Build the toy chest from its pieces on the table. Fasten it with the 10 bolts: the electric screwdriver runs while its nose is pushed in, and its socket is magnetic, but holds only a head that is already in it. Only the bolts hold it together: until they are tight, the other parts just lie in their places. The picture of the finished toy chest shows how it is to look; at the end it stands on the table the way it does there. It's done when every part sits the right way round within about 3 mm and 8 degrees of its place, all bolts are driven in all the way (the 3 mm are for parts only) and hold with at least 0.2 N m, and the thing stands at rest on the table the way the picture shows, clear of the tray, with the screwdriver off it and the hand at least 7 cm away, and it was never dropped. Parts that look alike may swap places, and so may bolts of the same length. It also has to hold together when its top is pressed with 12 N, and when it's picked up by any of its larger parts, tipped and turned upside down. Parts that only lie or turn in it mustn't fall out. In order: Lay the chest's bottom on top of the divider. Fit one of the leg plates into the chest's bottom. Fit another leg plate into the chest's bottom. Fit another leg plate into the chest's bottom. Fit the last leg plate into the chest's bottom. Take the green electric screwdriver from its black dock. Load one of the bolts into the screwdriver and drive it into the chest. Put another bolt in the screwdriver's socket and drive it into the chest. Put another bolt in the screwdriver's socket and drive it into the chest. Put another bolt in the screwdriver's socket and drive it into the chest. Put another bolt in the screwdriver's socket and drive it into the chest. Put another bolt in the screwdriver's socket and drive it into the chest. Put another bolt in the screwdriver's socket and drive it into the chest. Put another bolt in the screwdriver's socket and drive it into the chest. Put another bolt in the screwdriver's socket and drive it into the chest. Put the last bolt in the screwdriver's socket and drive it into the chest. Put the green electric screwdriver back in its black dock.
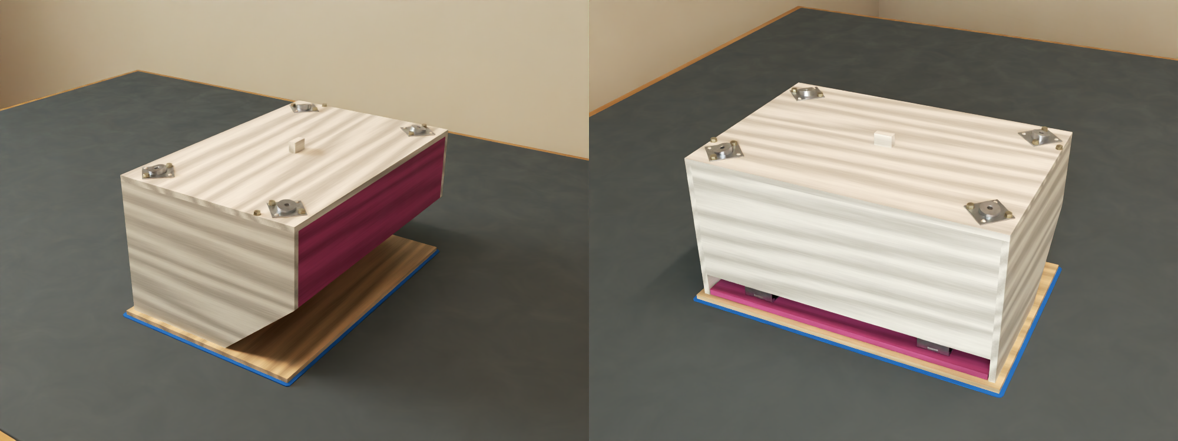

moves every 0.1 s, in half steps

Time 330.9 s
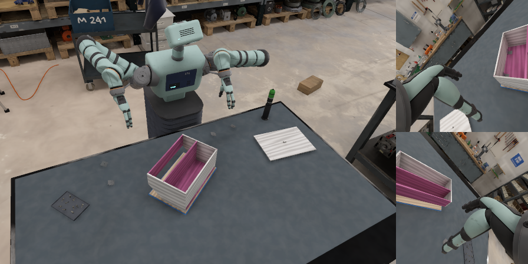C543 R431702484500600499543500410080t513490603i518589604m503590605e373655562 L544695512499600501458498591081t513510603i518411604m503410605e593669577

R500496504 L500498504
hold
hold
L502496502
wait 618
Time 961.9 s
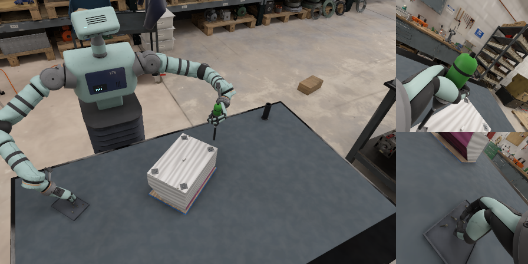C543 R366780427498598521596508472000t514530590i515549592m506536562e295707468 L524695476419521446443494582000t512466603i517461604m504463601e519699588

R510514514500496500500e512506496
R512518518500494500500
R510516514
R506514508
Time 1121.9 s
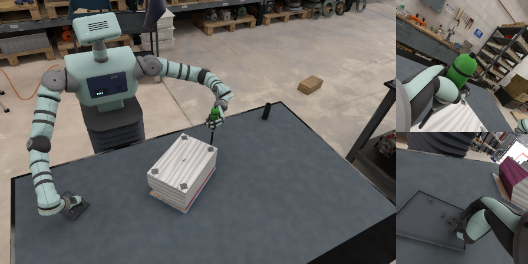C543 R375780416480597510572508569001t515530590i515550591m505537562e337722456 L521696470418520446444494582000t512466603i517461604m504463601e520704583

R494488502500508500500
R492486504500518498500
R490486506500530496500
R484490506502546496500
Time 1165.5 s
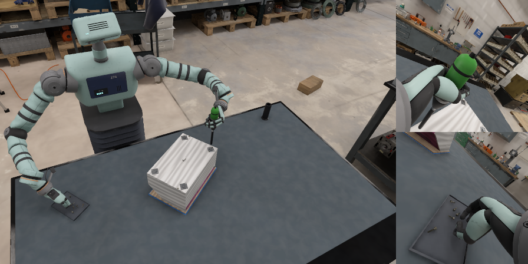C543 R364780420512598516580500440001t515530590i515550591m505537562e295733484 L520696470418520446444494582000t513465603i517460604m504463601e520705583

hold
hold
hold
hold
hold
hold
hold
hold
hold
hold
hold
hold
hold
hold
hold
hold
hold
hold
hold
hold
hold
hold
hold
hold
hold
hold
hold
hold
hold
hold
hold
Li498521487
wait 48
Lt506481492
hold
hold
hold
hold
hold
hold
hold
R502500504t500499500i500501500
R508502506500498500500
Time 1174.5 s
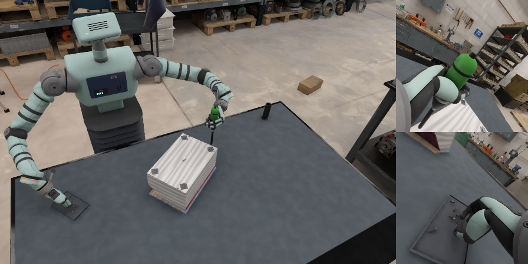C543 R365780421512598516580500440001t515529590i515550591m505537562e295734484 L520695470418520446444494582000t512466603i517461604m504463601e520704583

R512506506500496500500t500497500i500502500
R514512506498496500500
R512516506
R506514504500498500500
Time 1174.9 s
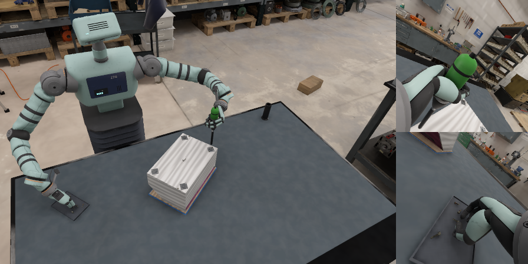C543 R368783421512598516581500442004t515527590i515552591m505537562e297735484 L520696470418520446444494582000t512466603i517461604m504463601e520704583

R500508504500502500500
R498502502500510500500
R496498504500520498500 Lt507481492
R492496506500530498500e495514526
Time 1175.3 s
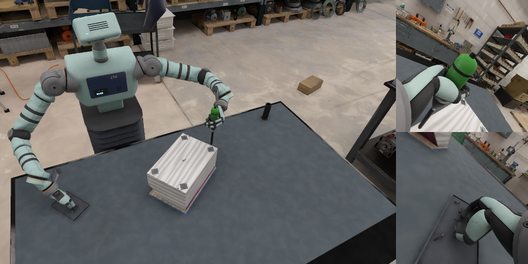C543 R368784422514598515575500434005t515527590i515552591m505537562e297737485 L520696470418520446444494583000t512466603i517461604m504463601e520704583

R490496508500538500500
R492498508500542500500
R492498510498544500500
R492498510498544500500
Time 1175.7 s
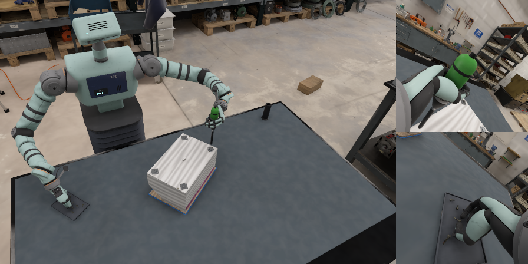C543 R366784423518598509550499413005t515527590i515552591m505537562e296741493 L520696470418520446444494583000t512466603i517461604m504463601e520704583

R496498510500542500500
R496498510500542500500
R496498510500542500500
R498496510500542500500
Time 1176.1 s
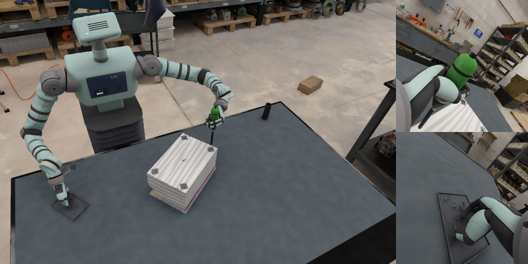C543 R365784425520598503520499402005t515527590i515552591m505537562e301747501 L520696470418520446444494583000t512466603i517461604m504463601e520704583

R498498512500542502500
R498498512500542502500
R500498510500542500500
R500498510500542500500
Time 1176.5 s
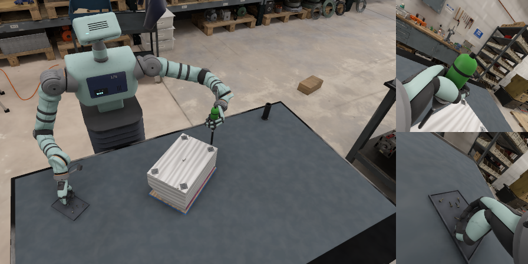C543 R365784426520598497487500401005t515527590i515552591m505537562e310754508 L521696470418520446444494582000t512466603i517461604m504463601e520704583

R502500512500544502500
R504500512500544502500
R504498512500542500500
R504498510500542500500e544510505
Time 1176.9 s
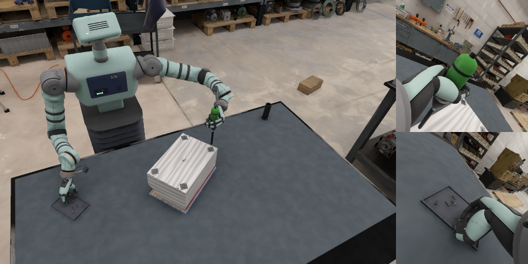C543 R366784429518598491455500411005t515527590i515552591m505537562e324760514 L521696470418520446444494582000t512466603i517461604m504463601e520704583

R504498508500542502500e530504489
R504500508500540502500e528502485
R504498508500536500500e528500487
R502496506500524500500
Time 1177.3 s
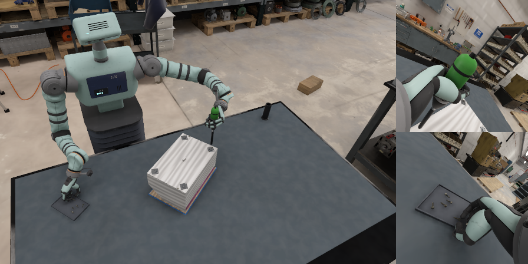C543 R367784430514598485432499427005t515527590i515552591m505537562e330760512 L521695470418520446444494582000t512466603i517461604m504463601e520704583

R500492504500514500500e512500492
R498484502
R498478498500494500500e490496486
R498480498500476502500
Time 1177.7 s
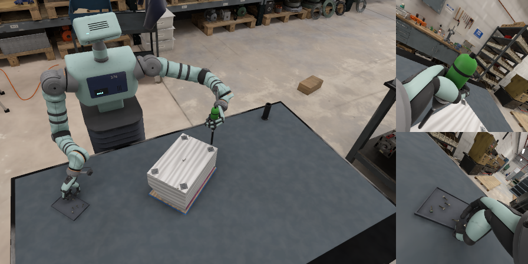C543 R367781430514598485432498427005t515527590i515552591m505537562e331760510 L521696470418520446444494582000t512466603i517461604m504463601e520704583

R498486498498458502500t500501500e448490489
R498492496498444500500
R498494496498436500500
R498498496498434500500e395454464
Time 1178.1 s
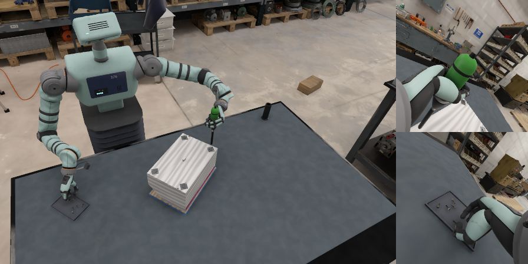C543 R367780429516598490463496407004t515528590i515552591m505537562e315756506 L521696471418520446444494583000t512466603i517461604m504463601e520704583

R498498494496432498500i500499500
R498496494496432498500t500503499i500497499m500500499
R498496496498432498500t500504498i500496498m500500497
R498498496498430496500t499500500i500500501m500500501
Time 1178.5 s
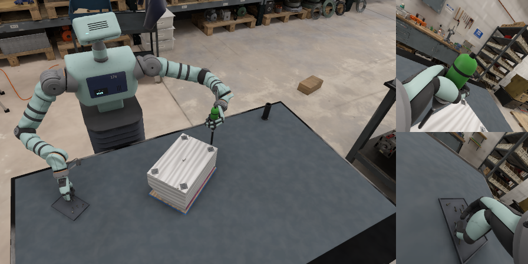C543 R368780428520598498520494402000t515530589i515549590m505537560e296743498 L520696470418520446444494582000t512466603i517461604m504463601e520704583

R500498496498430496500i500501501m500500501
R498496494498432496500
R498494494498432496500t500499501
R498494494498432496500
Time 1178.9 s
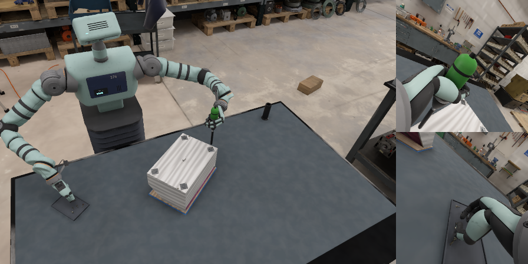C543 R369780428519598507566492425003t514528590i515551592m505537562e286726486 L520695470418520446444494582000t512466603i517461604m504463601e520704583

R496496492498434496500e503444446
R496494490498434494500
R500494494500434494500
R502494494500432494500
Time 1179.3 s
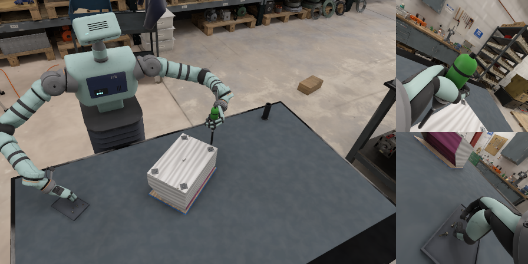C543 R368780427516597516594490466003t514528590i515551592m505537562e289719477 L520695470418520446444494582000t512466603i517461604m504463601e520704583

R504494496500432494500
R504496496500432494500
R502498496500432496500t500501500i500499500
R502496496500432498500
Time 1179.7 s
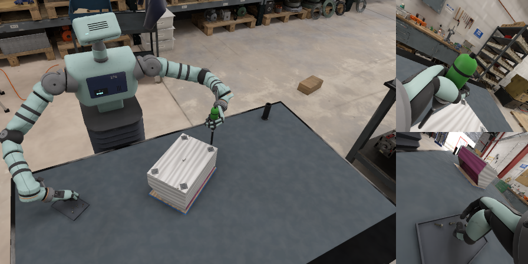C543 R369780426511597522597485517002t514529590i515550592m505537562e302723469 L520696470418520446444494582000t512466603i517461604m504463601e520704583

R502494498502434498500
R502496496502434498500
R502498496502438500500
R502496498500452500500
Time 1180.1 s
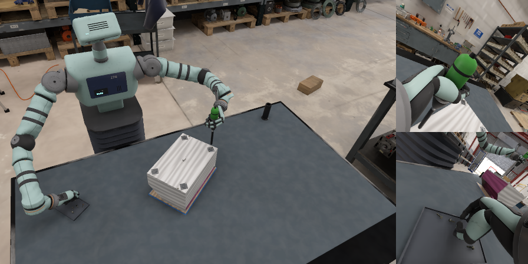C543 R369780425503596527581482556001t515529590i515550592m505537562e319722459 L520696470418520446444494582000t512466603i517461604m504463601e520704583

R500496500500468502500
R498496502500486502500
hold
R498498502
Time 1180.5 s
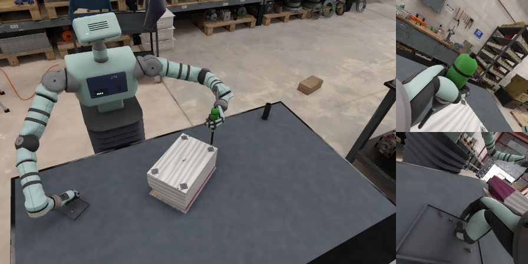C543 R369779425499596527572482567001t515529590i515550592m505537562e325721457 L521696470418520446444494582000t512466603i517461604m504463601e520704583

hold
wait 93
Lt508481492
hold
hold
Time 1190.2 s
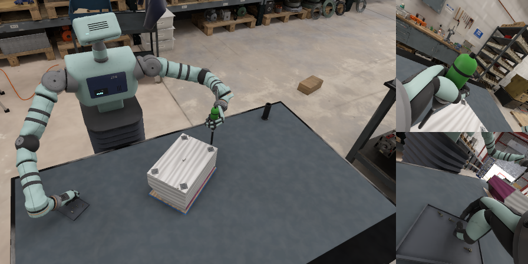C543 R369779425498596527573483567001t515529590i515550592m505537562e325721457 L520696470418520446444494582000t512466603i517461604m504463601e520704583

R498498502500498500500
R498500504498492502500
R498502508496484504500
R496506512494476504500
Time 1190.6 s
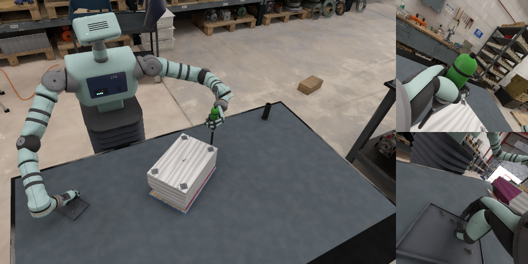C543 R369781426494597525567485573001t515529590i515550592m505537562e326720457 L520696470418520446444494582000t512466603i517461604m504463601e520704583

R496510514494472504500
R496510512494472504500
R496512510494478504500
R496514508496488502500 Lt507481492
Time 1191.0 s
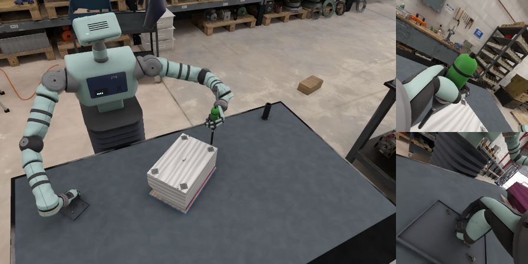C543 R368784428487597519553490585001t515529590i515550592m505537562e329721457 L521696470418520446444494582000t512466603i517461604m504463601e520704583

R498512506498494500500
R498508502
R498504502
hold
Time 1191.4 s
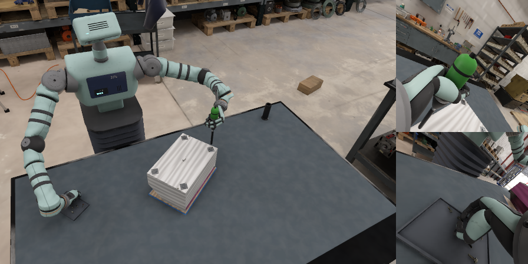C543 R368785428487597518551491586001t515530589i515550592m505537562e331722457 L520695471418520446444494582000t512466603i517461604m504463601e520704583

Rt500498501
Rt500501500i500498499
Rt500503499i501495498m500500498
Rt500504499m500500497
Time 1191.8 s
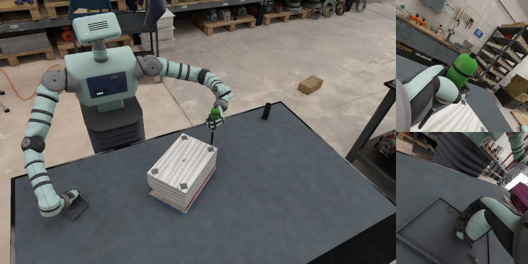C543 R369785428487597518551491586000t515531589i516548591m505537561e331722457 L521696470418520446444494582000t512466603i517461604m504463601e520704583

Rt500504499i501495498
Rt500503499m500500497
Rt500503499i500496499m500500497
hold
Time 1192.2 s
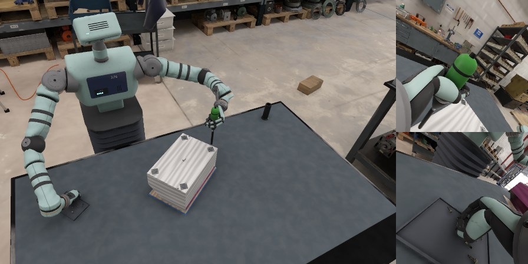C543 R369785428487597518551491586000t515534588i516545590m505537557e331722457 L521696471418520446444494582000t512466603i517461604m504463601e520704583

Rm500500497
Rt500503499
Ri501496499m500500498
Rt500504499m500500498
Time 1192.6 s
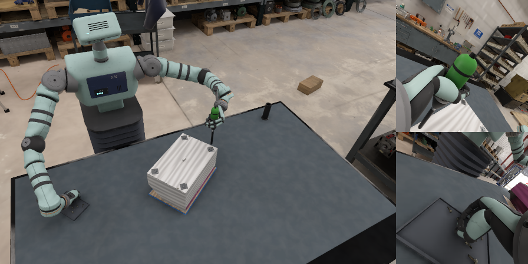C543 R369785428487597518551491586000t515534589i516545590m505537555e331722457 L521696471418520446444494582000t512466603i517461604m504463601e520704583

Rm500501498
Ri500496498
hold
hold
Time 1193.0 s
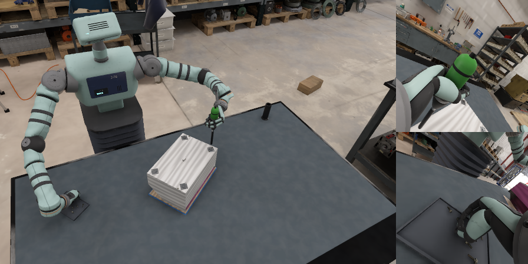C543 R368785428487597518551491586000t515534589i516545591m505538553e331722457 L521696471418520446444494582000t512466603i517461604m504463601e520704583

hold
hold
hold
hold
hold
hold
hold
hold
Li498520488
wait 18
L494496500
R496500502 L486496502498502496500
R496496502 L476498503494506492500
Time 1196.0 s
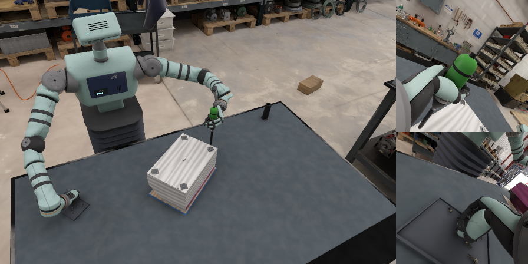C543 R368785428487597518551491586000t515534589i516545591m505538553e331722457 L520696471418520446444495583000t512466603i517461604m504463601e520705583

R496490502 L462502503492510490500
R498482502500502500500t501504498 L448506503488514486500
R502474502500504500500t501505498i501495498 L436508503484516480500
R506470502500506500500 L426508504482518478500
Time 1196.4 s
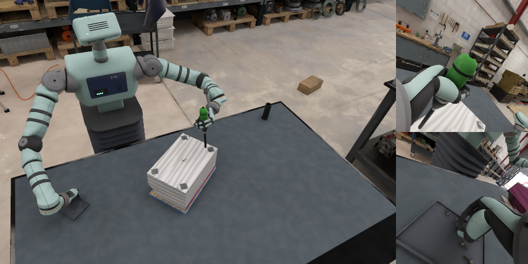C543 R369782428487597518553491585000t515534590i516545591m505538553e328721457 L507698471416525453454512588000t512466603i517461604m504463601e518711583

R508466500500508500500 L420510504482520478500
R512464498500510500500 L420510506480522478500
R514464498500512500500 L420510504479522476500
R514464500498512500500 L420508502479522476500
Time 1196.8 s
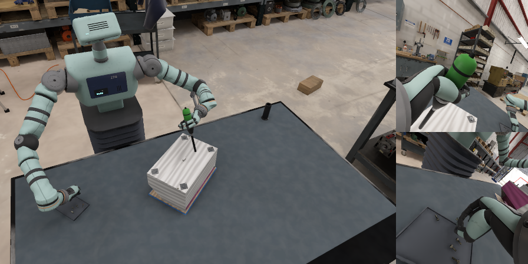C543 R372774427488597519559492580000t515534590i516545591m505538553e326718456 L489701472414533462472532590000t512466603i517461604m504463601e514721580

R514464500498514500500 L420506502479522476500
R514464500500514500500 L420506504482522478500
R516464498500514500500 L420508504482522478500
R514464496500514500500 L420510504479522476500
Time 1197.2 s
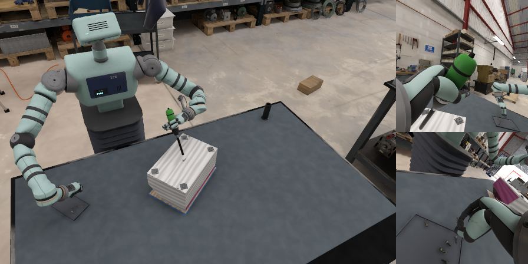C543 R376768427489598519567493574000t515534590i516545591m505538553e323715455 L474704472414541469490547588000t513466603i517461604m504463601e510728574

R514464498500512500500 L422510504479522476500
R516464500500512500500 L422510506480520478500
R516464500500514500500 L420510508479520476500
R514464500498514500500 L418510508479522476500
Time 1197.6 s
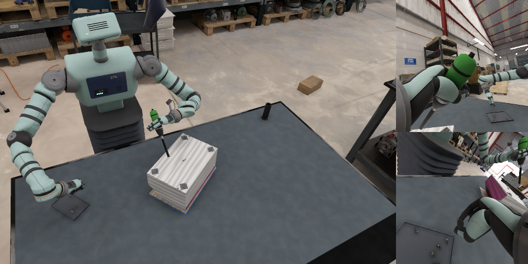C543 R380759426491598519575494566000t515534590i516545591m505538553e322712454 L454708474418552475516561578000t513466603i517461604m504463601e506733568

R514464498498512500500 L418510508482522478500
R514464498500512500500 L418508508479522476500
R514466500500514502500 L422508506479520476500
R516466500500514502500 L424508506479520476500
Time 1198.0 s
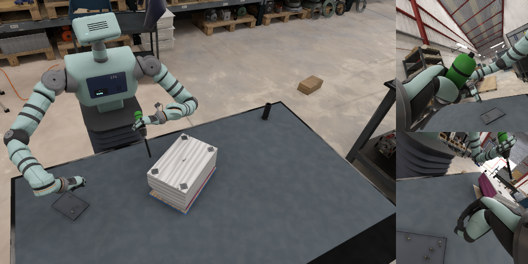C543 R383752425492598520581495558000t515534590i516545591m505538553e320709453 L436711475424562479538568563000t513466603i517461604m504463601e502736559

R516464498500514500500 L422508506479522476500
R516464498500514500500 L420508506482522478500
R516466500500512500500 L420510506482520478500
R518464500498512500500 L422510506479520476500
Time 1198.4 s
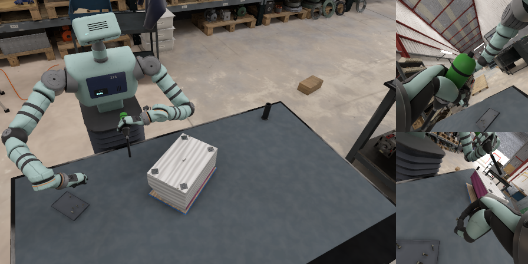C543 R387745424493598520586496550000t515534590i516545591m505538553e320706452 L418714476432571480558568545000t513466603i517461604m504463601e497737549

R518462500498514500500 L422508504479520476500e467500443
R516462500500514500500 L420506504479520476500
R516462500500512500500t500505497 L422506508479520476500
R516464500500512500500 L428506510482518478500
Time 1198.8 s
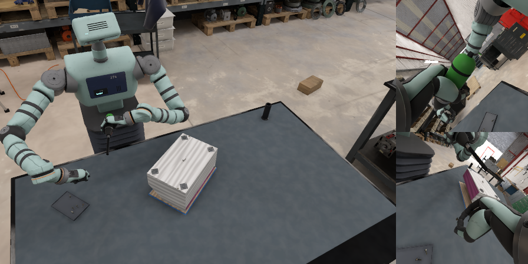C543 R391738423495598520591496542000t515534590i516545591m505538553e320702451 L403717476441578478573563527000t513466603i517461604m504463601e490736536

R516464500500514502500 L440506507486516482500
R518462500500514502500 L456504505488512486500
R516462500498514500500 L472500505492508492500
R516464500498514500500 L484498504496506496500
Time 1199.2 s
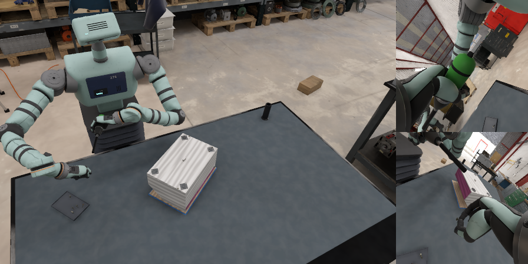C543 R394731422496598520595497532000t515534590i516545591m505538553e320699450 L393719477447581476581557513000t513466603i517461604m504463601e485734528

R516462500500512500500 L494498504
R518462498500512502500
R518464498500514502500
R516464500500514500500
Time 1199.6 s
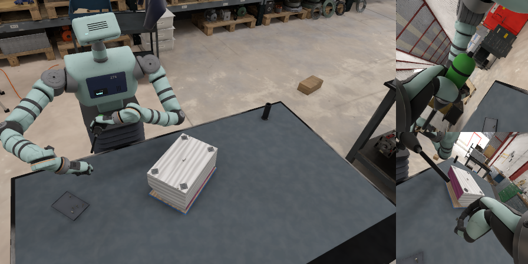C543 R398723421497598521598498521000t515534590i516545591m505538553e321695449 L392719477447581477581557512000t513466603i517461604m504463601e484734528

R516462502500514500500
R516464502498512502500
R518464500498512502500
R518466500500512500500
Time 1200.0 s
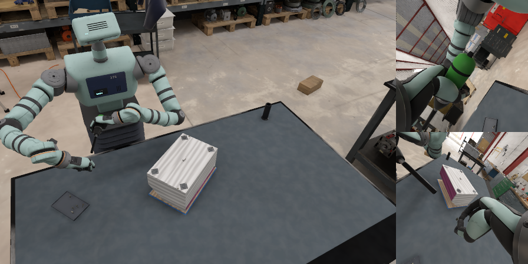C543 R402715420498598520599500512000t515534590i516545591m505538553e323691448 L392719477447581477581557512000t513466603i517461604m504463601e484734528

R514472500500510500500
R510478500500508500500
R506484502
R504492504500502500500 Lt506481492
